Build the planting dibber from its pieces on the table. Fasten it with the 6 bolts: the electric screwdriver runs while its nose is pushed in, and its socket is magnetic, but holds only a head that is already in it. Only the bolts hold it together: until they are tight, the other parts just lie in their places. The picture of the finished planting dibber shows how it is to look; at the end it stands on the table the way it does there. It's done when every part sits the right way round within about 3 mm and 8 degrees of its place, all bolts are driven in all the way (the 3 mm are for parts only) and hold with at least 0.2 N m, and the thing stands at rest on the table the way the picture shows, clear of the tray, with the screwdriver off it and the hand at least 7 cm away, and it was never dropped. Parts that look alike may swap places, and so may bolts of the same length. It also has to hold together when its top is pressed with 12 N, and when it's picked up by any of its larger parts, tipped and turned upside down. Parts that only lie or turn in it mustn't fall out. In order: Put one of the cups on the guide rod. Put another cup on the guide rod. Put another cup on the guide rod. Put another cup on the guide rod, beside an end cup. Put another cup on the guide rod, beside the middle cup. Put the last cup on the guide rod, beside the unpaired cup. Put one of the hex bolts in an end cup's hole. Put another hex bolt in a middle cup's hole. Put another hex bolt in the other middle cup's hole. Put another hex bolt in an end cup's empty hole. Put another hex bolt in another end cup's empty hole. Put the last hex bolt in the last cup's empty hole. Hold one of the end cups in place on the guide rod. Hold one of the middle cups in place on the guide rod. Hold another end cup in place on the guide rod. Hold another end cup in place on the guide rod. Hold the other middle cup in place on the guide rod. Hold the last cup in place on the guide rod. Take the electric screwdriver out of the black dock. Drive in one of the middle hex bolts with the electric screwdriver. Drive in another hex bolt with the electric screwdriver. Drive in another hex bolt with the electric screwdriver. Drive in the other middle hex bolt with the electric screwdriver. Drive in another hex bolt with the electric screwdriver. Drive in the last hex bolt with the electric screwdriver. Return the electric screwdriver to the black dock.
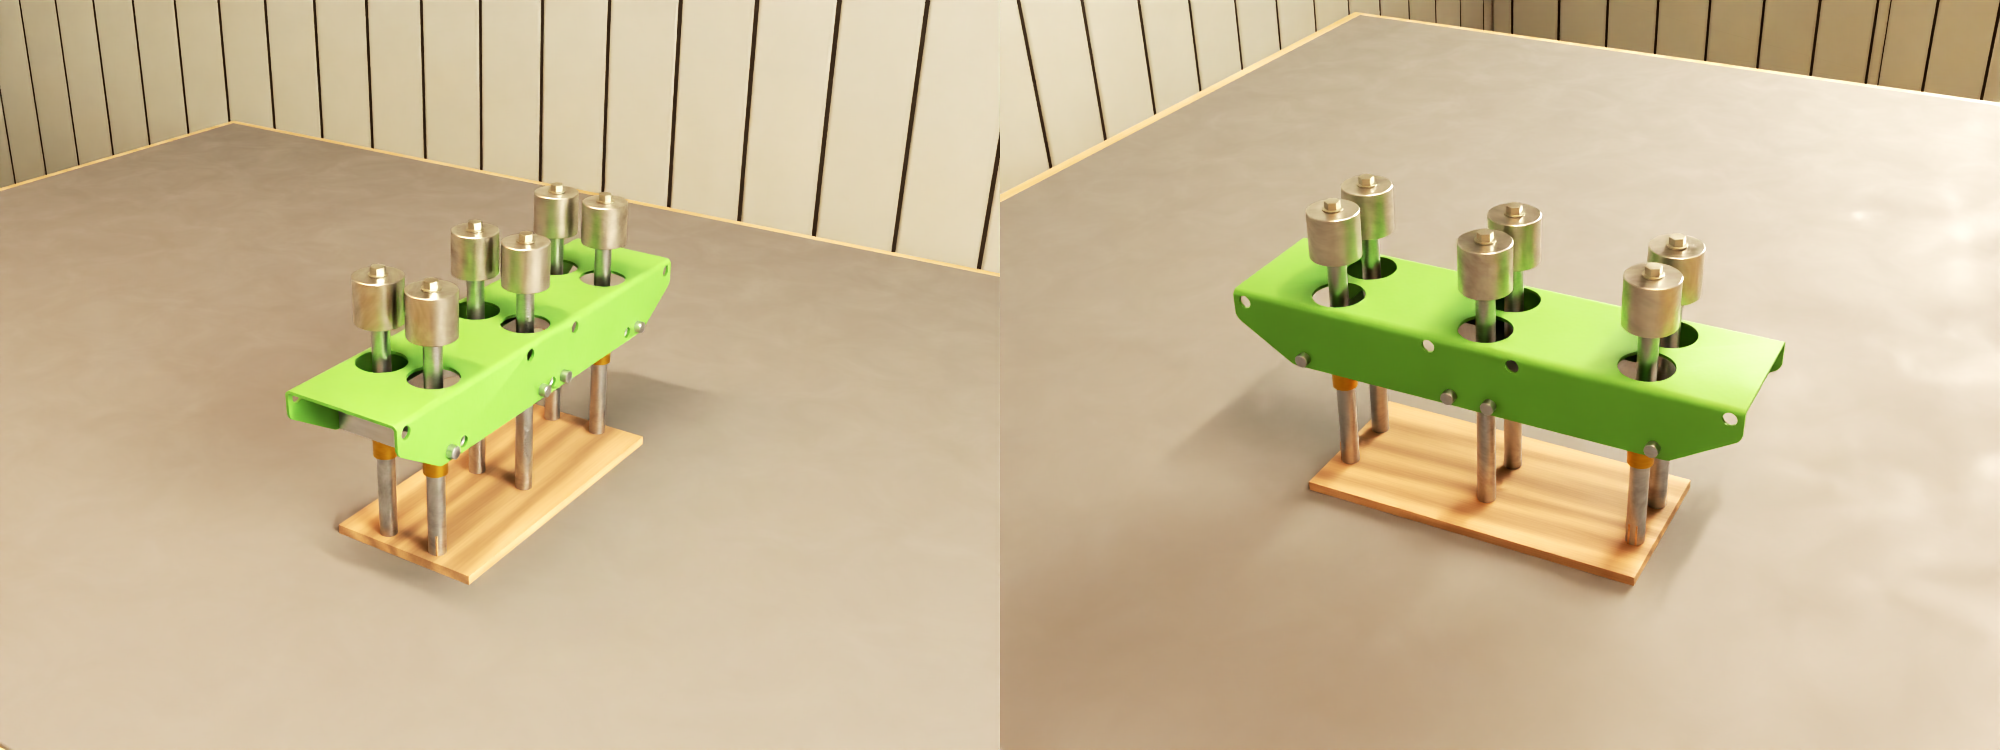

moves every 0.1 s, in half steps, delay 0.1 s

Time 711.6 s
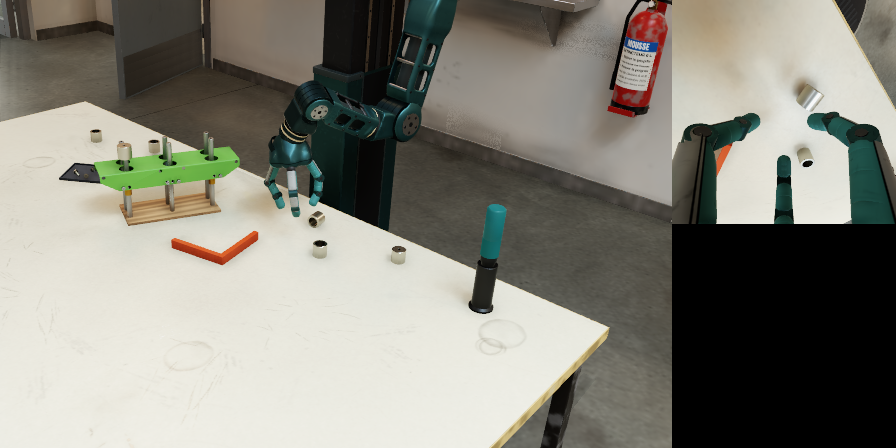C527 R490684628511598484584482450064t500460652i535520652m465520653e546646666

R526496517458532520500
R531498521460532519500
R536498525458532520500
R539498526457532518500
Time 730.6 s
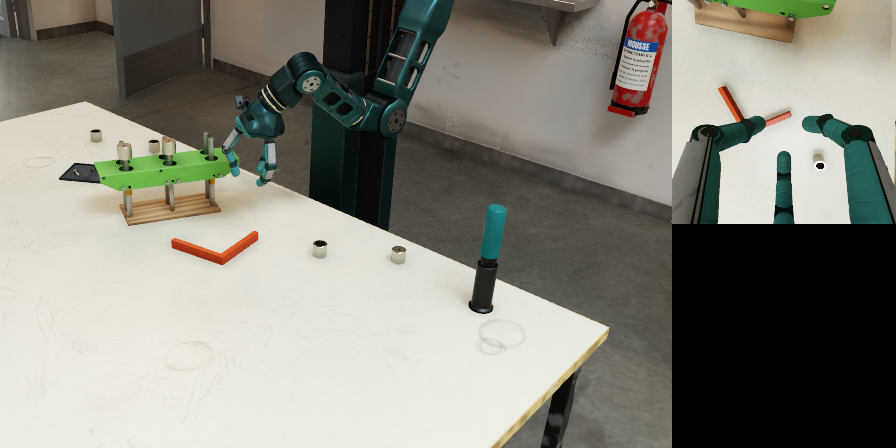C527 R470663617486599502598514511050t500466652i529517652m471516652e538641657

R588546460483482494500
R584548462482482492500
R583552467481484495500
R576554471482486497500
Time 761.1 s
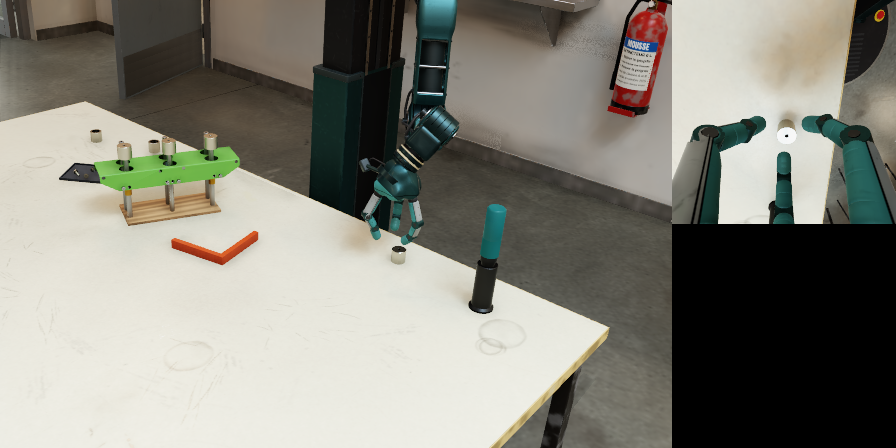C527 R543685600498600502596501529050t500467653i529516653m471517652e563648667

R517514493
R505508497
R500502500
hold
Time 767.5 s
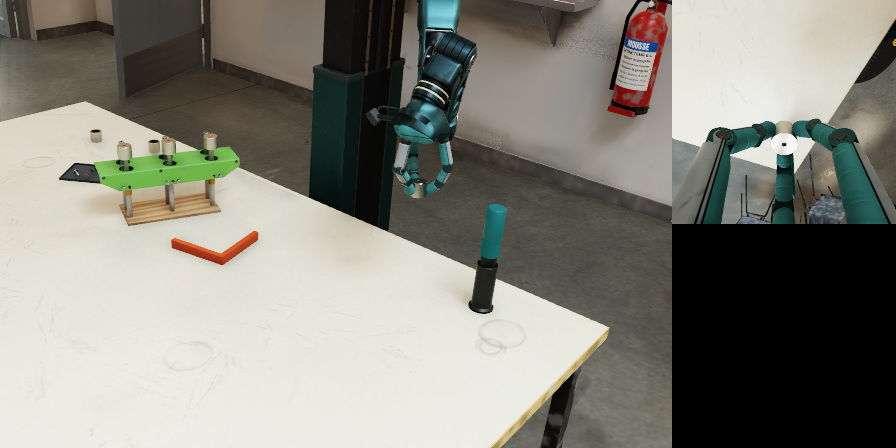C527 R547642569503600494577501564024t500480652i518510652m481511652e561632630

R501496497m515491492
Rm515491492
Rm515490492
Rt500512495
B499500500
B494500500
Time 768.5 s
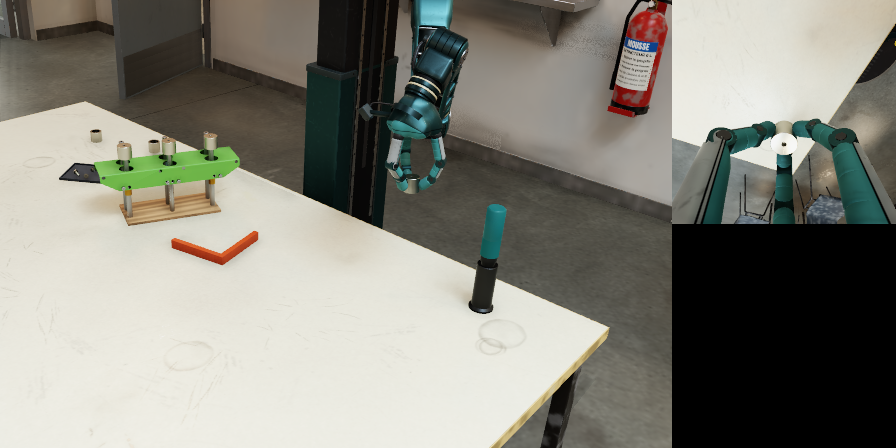C527 R543641572503600494576502565025t500480652i518510652m481511652e557631632

R497498502i484490491m515490492 B457500499
Ri484490491m515490492 B451500499
Ri484490491m515490492 B444500500
Ri484490491m515490492 B440500499
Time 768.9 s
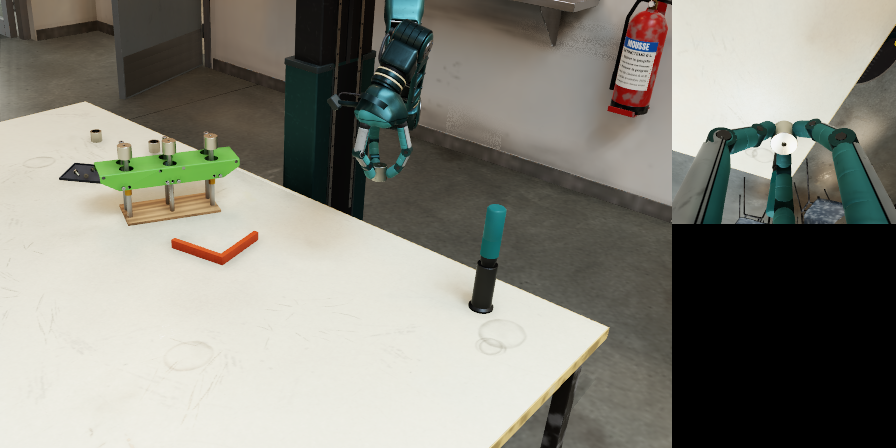C527 R528641585503600494576501565025t500480652i518510652m481511652e543631644

Ri484490491m515490492 B436500499
Ri484490491m515490492 B433500499
Ri484490491m515490492 B430500499
Ri484490491m515490492 B428500499
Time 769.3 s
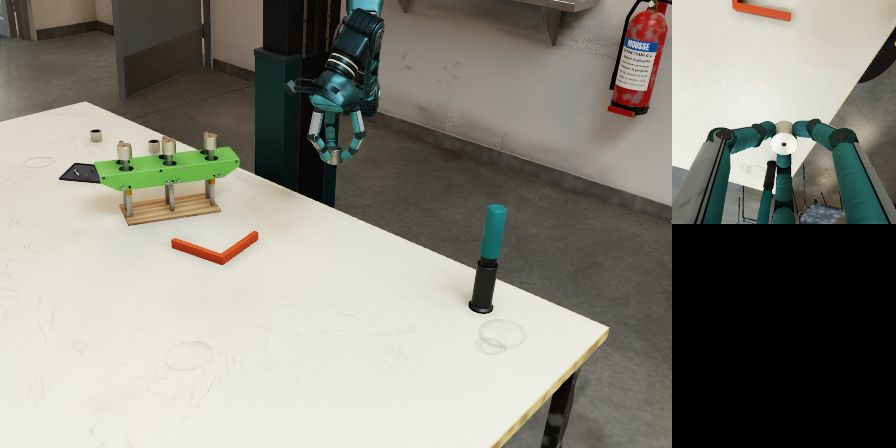C527 R506641603503600494576501564025t500480652i518510652m481511652e523631661

Ri484490491m515490492 B427500499
Ri484490491m515490492 B427500499
R498500501i484490491m515490492 B428500498
Ri484490491m515490492 B430500498
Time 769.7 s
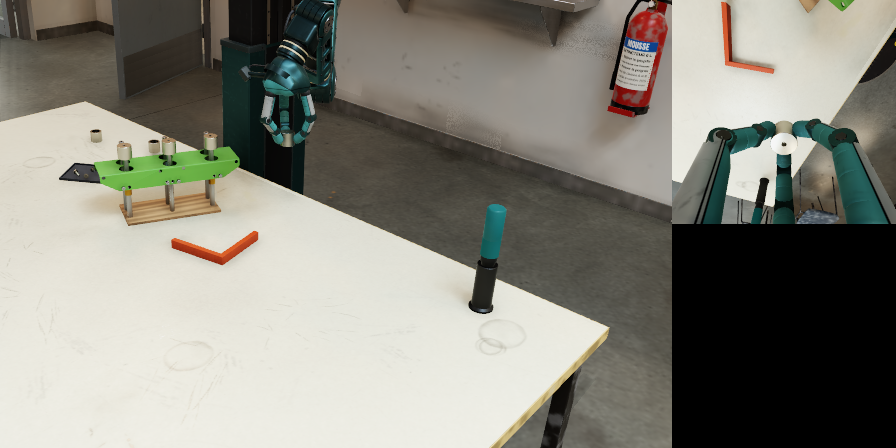C527 R482641624504600494577501564025t500480652i518510652m481511652e499631682

Ri484490491m515490492 B432500499
Ri484490491m515490492 B436500499
Ri484490491m515490492 B439500499
Ri484489491m515490492 B444500499
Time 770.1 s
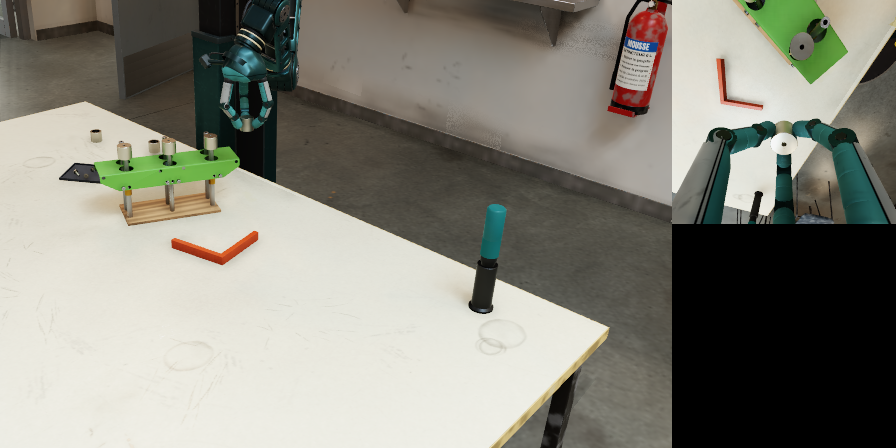C527 R459641643504600493577501564025t500480652i518510652m481511652e476632701

Ri484489491m515490492 B450500499
R504500500i484489491m515490492 B456500499
Ri484489491m515490492 B462500500
Ri484489491m515490492 B470500500
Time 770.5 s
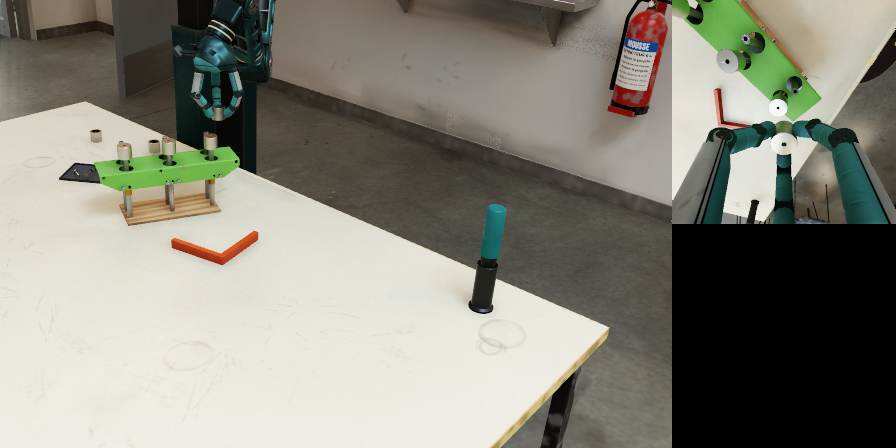C527 R444641657504600493577501564025t500480652i518510652m481511652e460632715

Ri484489491m515490492 B477500500
Ri484489491m515490492 B485500500
Ri484489491m515490492 B493500500
Ri484489491m515490492
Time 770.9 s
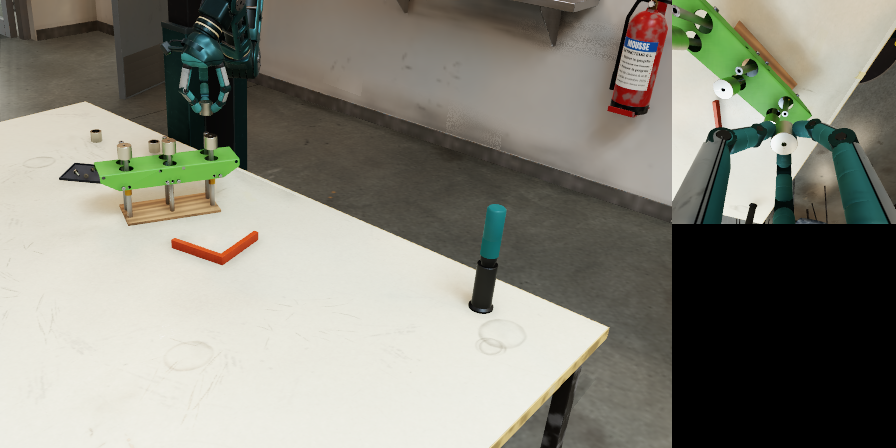C527 R437641663504600493577501564025t500480652i518510652m481511652e452632722

Ri484489491m515490492
Ri484489491m515490492
Ri484489491m515490492
Ri484489491m515490492
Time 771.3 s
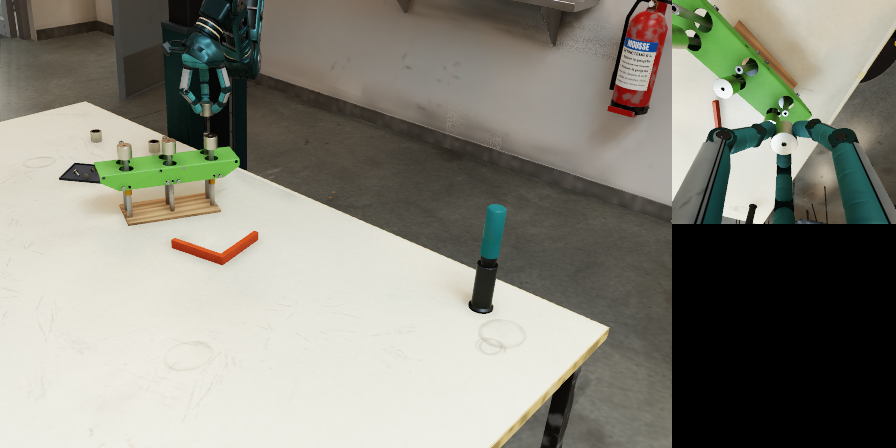C527 R438641662503600494577501564025t500480652i518510652m481511652e452632723

Ri484489491m515490492
Ri484489491m515490492
Ri484489491m515490492
Ri484489491m515490492
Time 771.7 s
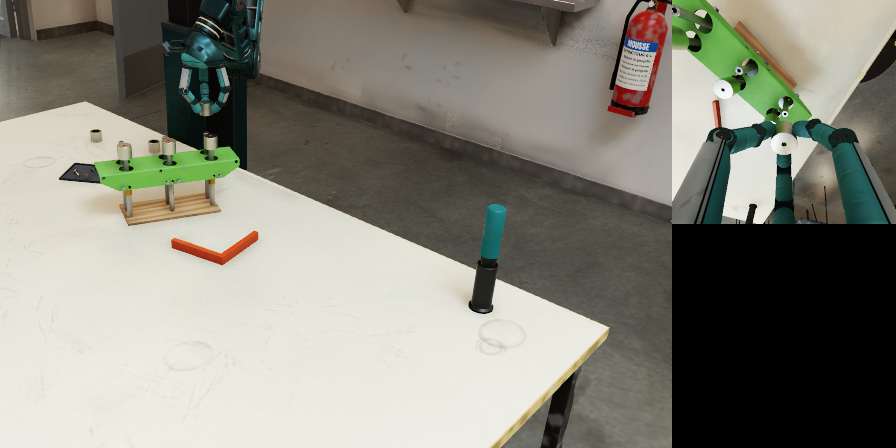C527 R437641662503600494577501564025t500480652i518510652m481511652e452632723

R500498500i484489491m515490492
Ri484489491m515490492
Ri484489491m515489492
Ri484489491m515489492
Ri484489491m515489492
Ri484489491m515489492
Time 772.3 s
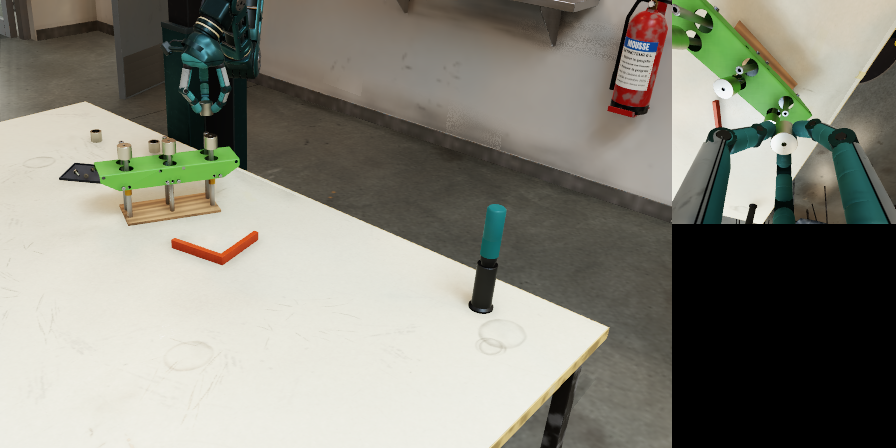C527 R437641662503600494577501564025t500480652i518510652m481511652e452631723

Ri484489491m515489492
Ri484489491m515489492
Ri484489491m515489492
Ri484489491m515489492
Ri484489491m515489492
Ri484489491m515489492
Ri484489491m515489492
Ri484489491m515489492
Ri484489491m515489492
Ri485489491m515489492
Ri485489491m515489492
Ri485489491m515489492
Ri485489492m515489492
Ri485489492m515489492
R500506500503496501500i485489492m515489492
R499516498505488504500i485489491m515489492
R499526498508484505500i485489491m515489492
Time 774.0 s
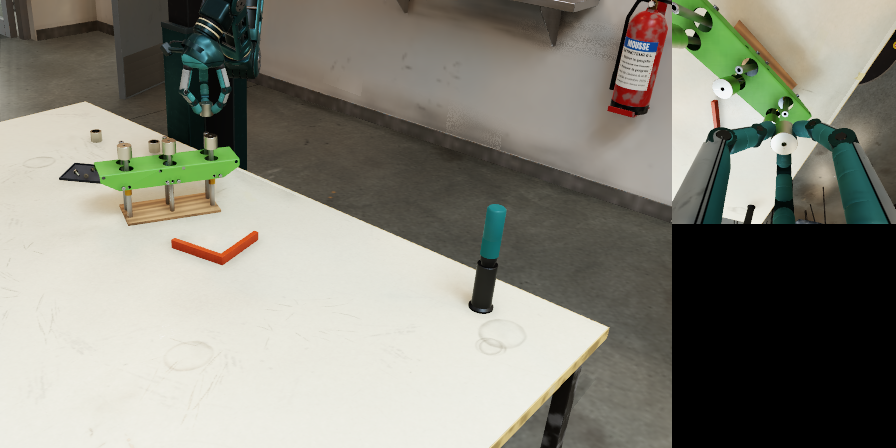C527 R437642662503600495576501566025t500480652i518510652m481511652e452631723

R500532500508482505500i485489491m515489492
R500532500505484504500i485489491m515489492
R501524502504490502500i485489492m515489492
R501514502i485489492m515489492
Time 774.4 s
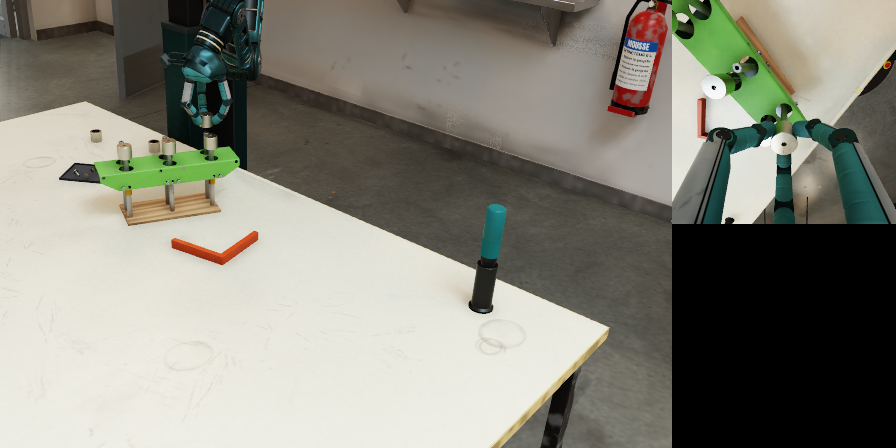C527 R437649662500600500567500574025t500480652i518510652m481511652e452633725

Ri485489492m515489492
Ri485489491m515489492
Ri485488491m515489492
Ri485488491m515489492
Ri485488491m515489491
Ri485488491m515489491
Ri485488491m515489492
Ri485488491m514489492
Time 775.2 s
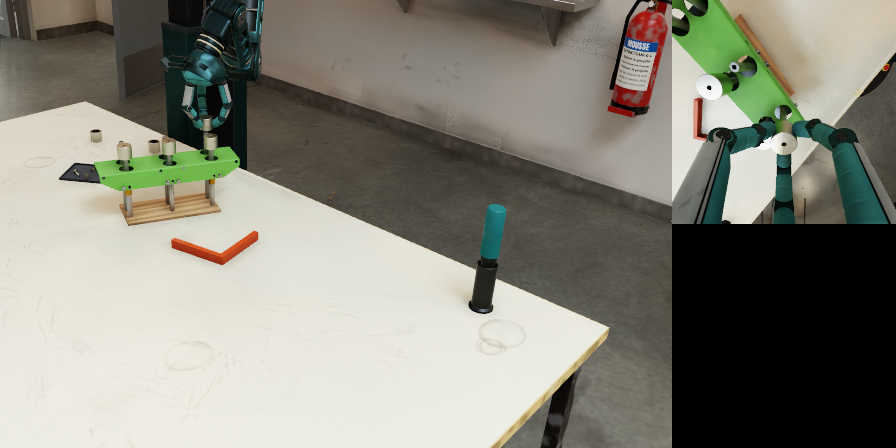C527 R437650662500600501567500574024t500480652i518510652m481511652e452634726

Ri485488491m514489492
Ri485488491m514489492
Ri485488491m514489492
R500500500i485488491m514489492
R500502500i485488491m514489492
R498512501498500501500i485488491m514489492
R497522499i485488491m514489492
R498528501498500501500i485488491m514489492
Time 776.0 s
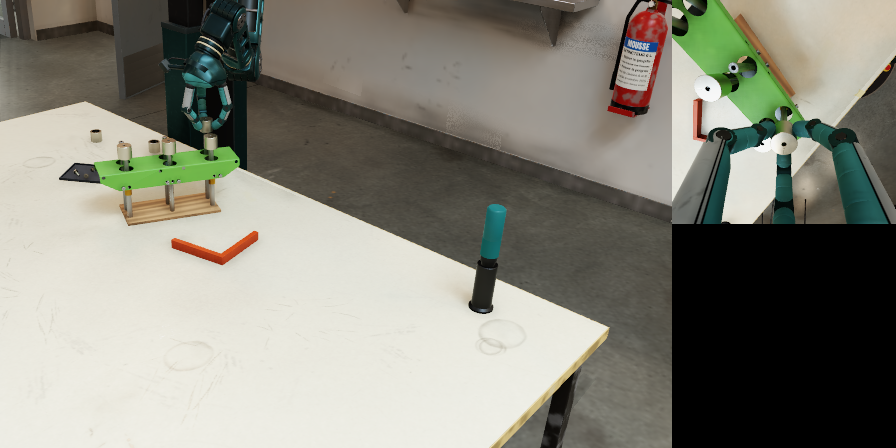C527 R437652662499600500567500574024t500480652i518510652m481511652e452634727

R498530501i485488491m514489492
R500524500i485488491m514488492
R500518500i485488491m514488492
Ri485488491m514488492
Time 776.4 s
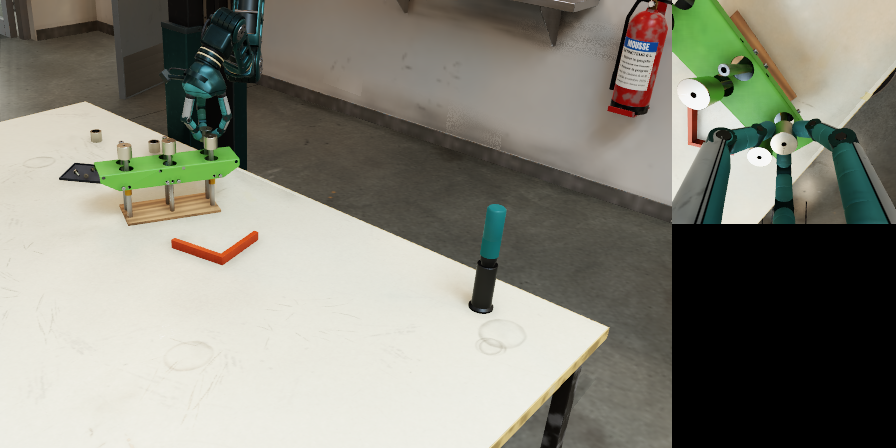C527 R437657662499600499567501574024t500480652i518510652m481511652e452636730

Ri485488491m514488492
Ri485488492m514488492
R500502500i485488492m514488492
Ri485488492m514488492
Ri485488491m514488492
Ri485488491m514488492
Ri485488491m514488492
Ri485488492m514488492
Ri485488492m514488492
Ri485488492m514488492
Ri485488491m514488492
Ri485488491m514488492
Rt500510496i488490493m511490494
Rt500504499i495496498m505496498
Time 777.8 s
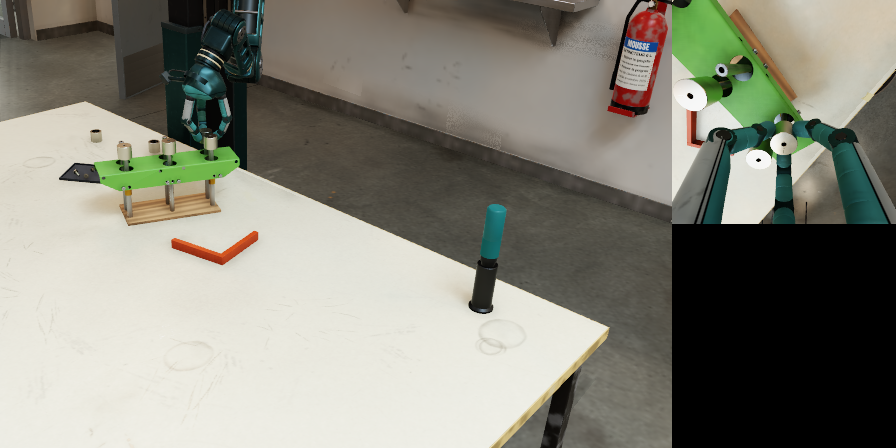C527 R437658662499600499567501575024t500480652i517510652m481511652e452637730

Rt500499500i501500500m499500500
Rt500499500
Rt500498500i501501500m499501500
Rt500498500i502501500m498501500
Rt500495500i505503500m496502500
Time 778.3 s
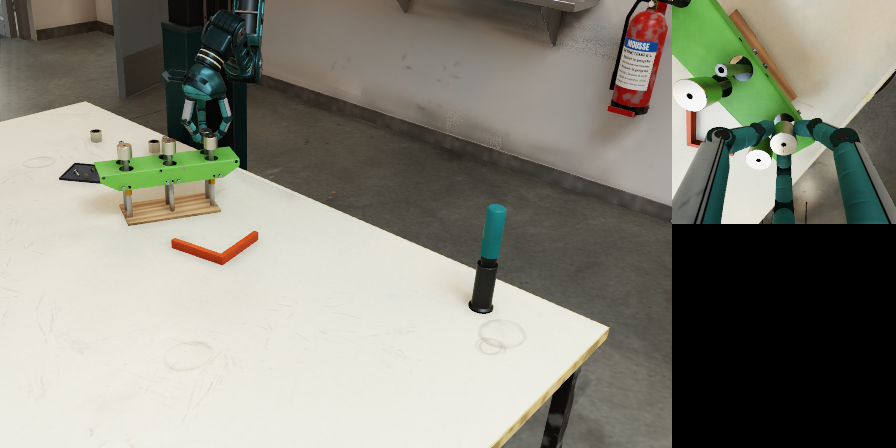C527 R437658662499600499567501575029t500478653i519511653m480512652e452637730

Rt500492500i508505500m492504500
Rm494503500
Ri504502500m497502500
hold
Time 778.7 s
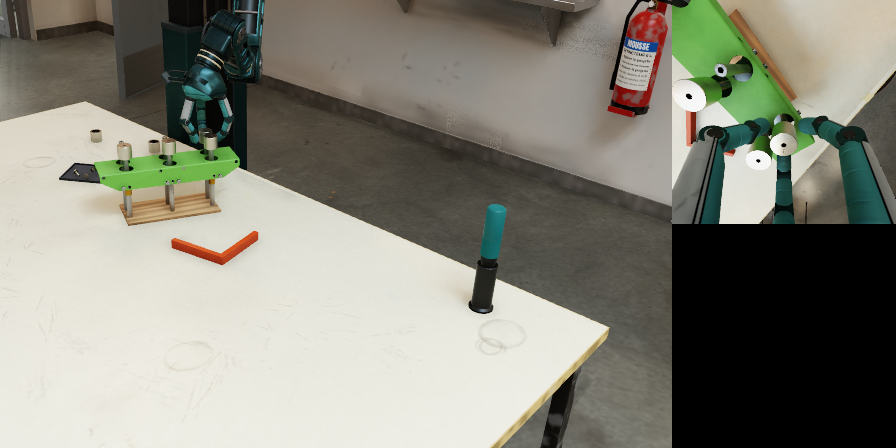C527 R437658662499600499567501574043t500470653i526515653m474515652e452637731

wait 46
R500498500
R498484501
R498466501t500498500i502501500m498501501
R495456503
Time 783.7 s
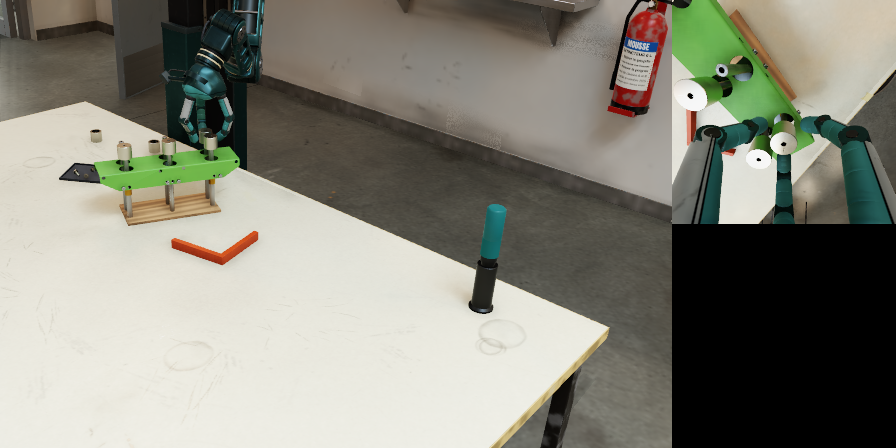C527 R437657662499600499567501574045t500469653i527516653m473516652e452636730

R491454508500504500500t500498500m498501500
R471464529497520502500
R449482555496538505500
R432500572496548505500
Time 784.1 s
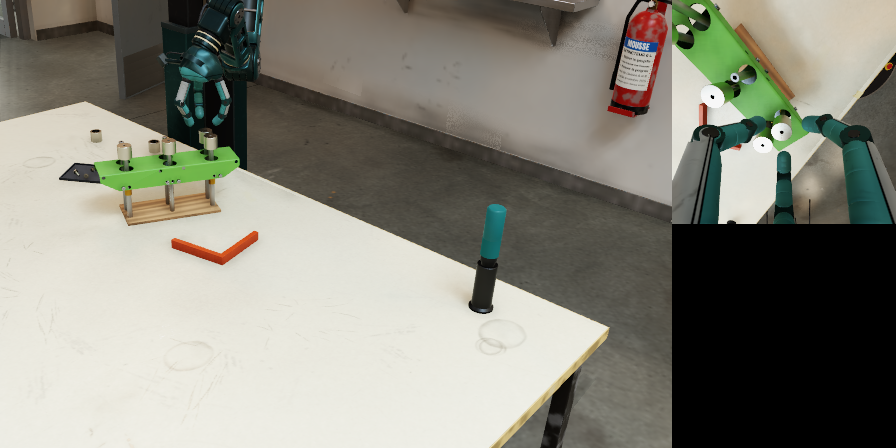C527 R433648665498600498571503570049t500467653i529517653m471517653e451635727

R425512576496552505500
R423522577496554505500
R426528575496552505500
R427530573494552506500
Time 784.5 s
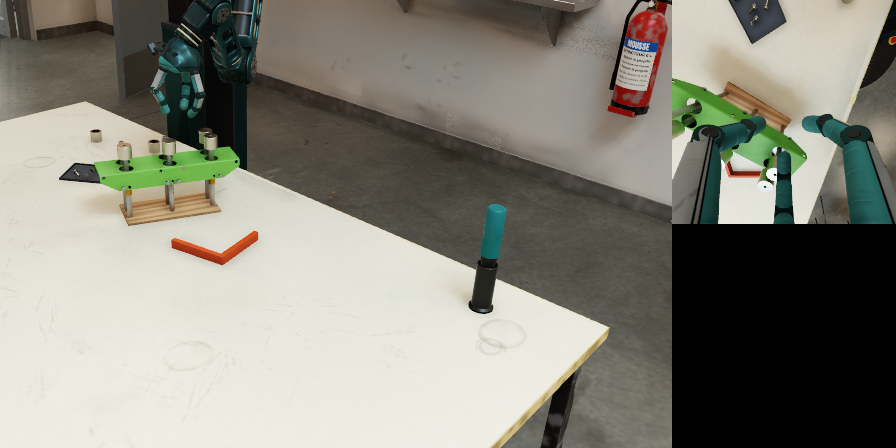C527 R418650680494600495592507539050t500467653i529517653m471517652e447639736

R426532571494552506500
R426534571494552506500
R426534571496552505500
R425536569497552507500
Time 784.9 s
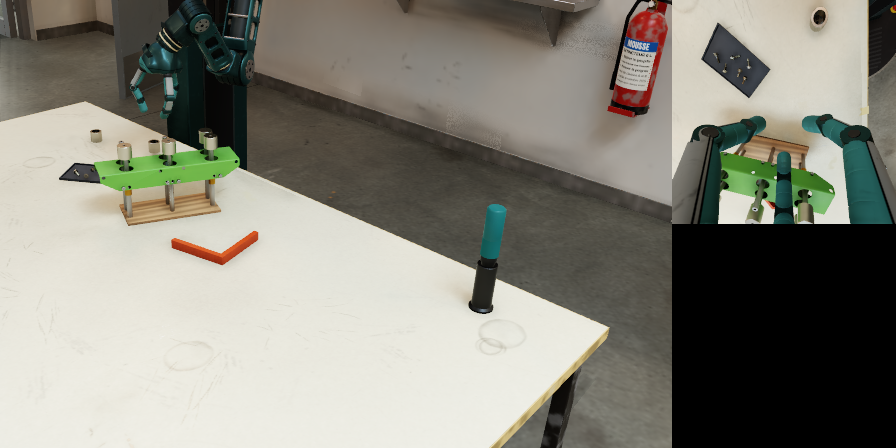C527 R402656696489599494599511501050t500467653i529517653m471517652e444644747

R423536570497552507500
R427538572494550506500
R430538573494550506500
R428540574495550508500
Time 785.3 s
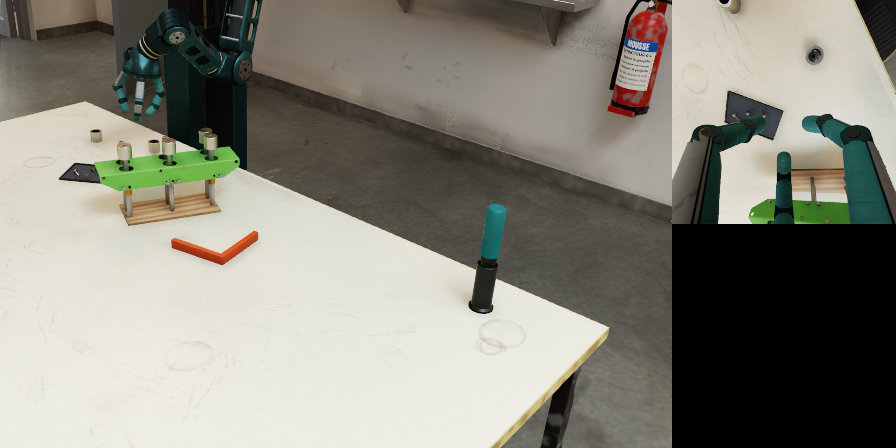C527 R386664711483598495592514463050t500467653i529517653m471517652e442645754

R427538572495550508500
R427540572496550505500
R429540571496550505500
R429542571494550506500
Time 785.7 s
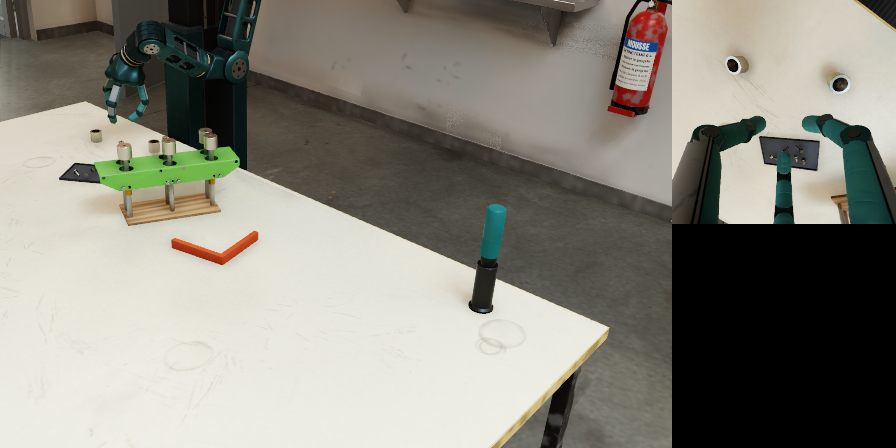C527 R370673727479598499572515432050t500467653i529517653m471517652e438646758

R432544572494548506500
R438542564496542505500
R446536549498536504500
R461530533499526503500
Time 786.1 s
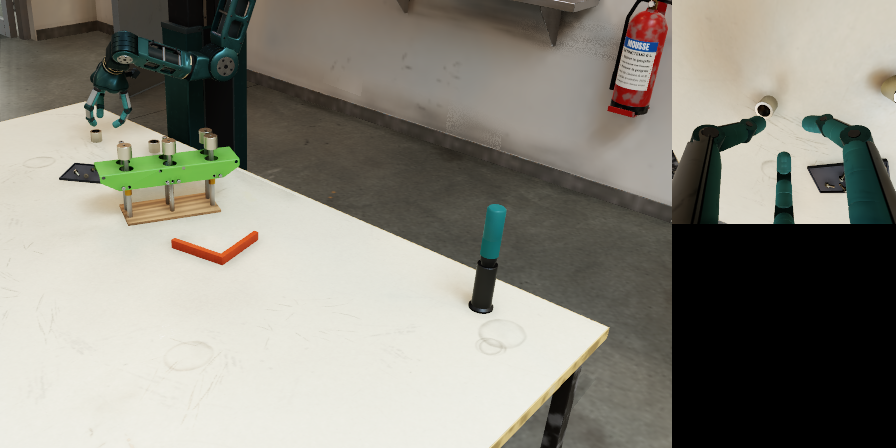C527 R355682742476597502543513411050t500467653i529517653m471517652e431644759

R477522521499516503500
R490512511
hold
R500500500
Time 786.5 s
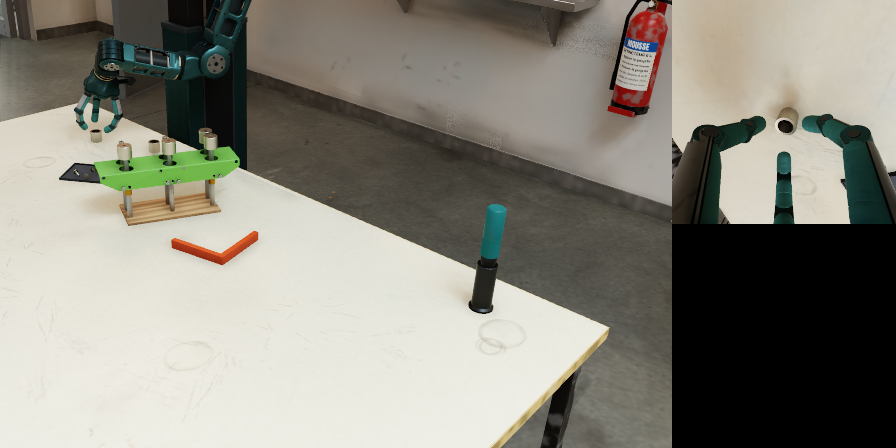C527 R349687747475597505530513406050t500467653i529517653m471517652e427643759

hold
hold
hold
hold
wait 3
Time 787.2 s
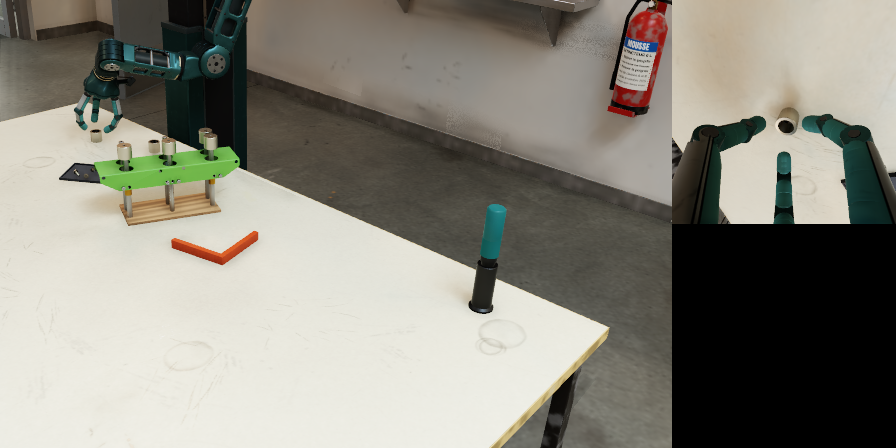C527 R349687747475597505531513406050t500467653i529517653m471517652e427643759

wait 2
R500502500
R500516500500502500500
R498534501
R498536501
R500530500
